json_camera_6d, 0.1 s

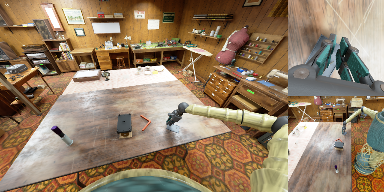R 238 254 910, -34 70 63, 14 -63 77, 12. Camera 1580, 0 -77 -63
{"arm": {"position": [0.238, 0.254, 0.910], "rotation": [-0.930, -0.348, -0.115, 0.139, -0.626, 0.768], "gripper": 0.012}}

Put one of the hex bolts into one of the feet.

{"arm": {"position": [0.238, 0.255, 0.910], "rotation": [-0.930, -0.351, -0.112, 0.144, -0.625, 0.767], "gripper": 0.012}}
